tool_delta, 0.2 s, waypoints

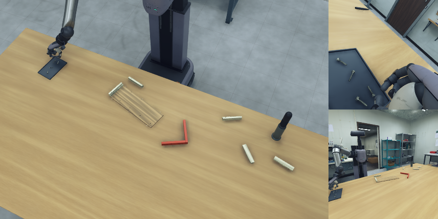R -650 1524 1315, -4 96 -28, -99 1 16, 4, tips 14 28 90, 15 51 91, 5 37 62, -8 34 56. Base. Camera 1552, -1 85 53, 100 1 0

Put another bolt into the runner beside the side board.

R497511504498501505499t500500500i501500501m500500500r500500500 B500500500
